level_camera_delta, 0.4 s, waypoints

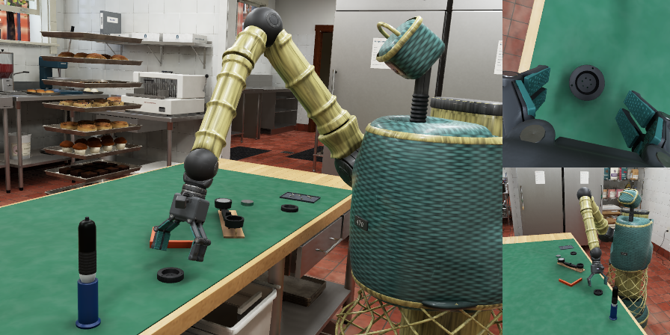R -161 466 1183, -20 92 -32, -85 0 53, 105. Base. Camera 523, 1 20 98, 100 -5 0

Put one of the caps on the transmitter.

R493503490521475490482 B500500500
